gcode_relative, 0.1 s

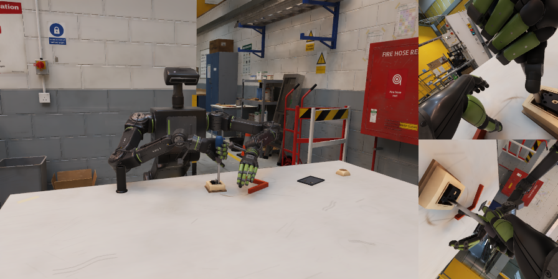R 539 81 147, 81 53 -27, -57 80 -15, 0, tips 67 95 79, 21 35 80, 5 28 68, -12 25 63, -27 39 74. L 575 120 49, 29 -37 -88, -80 41 -44, 85, tips 15 3 125, 21 -97 125, 4 -97 125, -12 -98 122, -28 -97 106. Base. Camera 1664 -425 468, -92 34 -19, 35 94 1

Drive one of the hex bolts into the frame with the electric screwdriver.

T2 G91 G1 X0.0 Y0.0 Z0.0 A0.0 B0.0 C0.0 S85.6
